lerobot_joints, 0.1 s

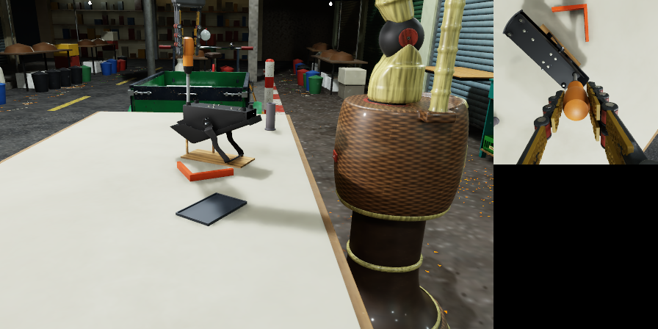R joints -1 19 16 79 -1 63 68, 677 13 346, 5 -1 -100, 91 41 4, 36. Torso joints 215. Base. Camera 456 1288 400, 3 -95 -31, -100 -3 1
{"j1.pos": -1.4, "j2.pos": 18.7, "j3.pos": 16.1, "j4.pos": 79.4, "j5.pos": -0.7, "j6.pos": 62.9, "j7.pos": 67.7, "grip.pos": 27, "t1.pos": 214.6, "forward.pos": 0.0, "left.pos": 0.0, "turn_left.pos": 0.0}

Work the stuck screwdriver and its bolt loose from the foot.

{"j1.pos": -1.6, "j2.pos": 18.9, "j3.pos": 16.8, "j4.pos": 80.2, "j5.pos": -0.8, "j6.pos": 62.5, "j7.pos": 67.9, "grip.pos": 15, "t1.pos": 214.1, "forward.pos": 0.0, "left.pos": -0.1, "turn_left.pos": 0.0}
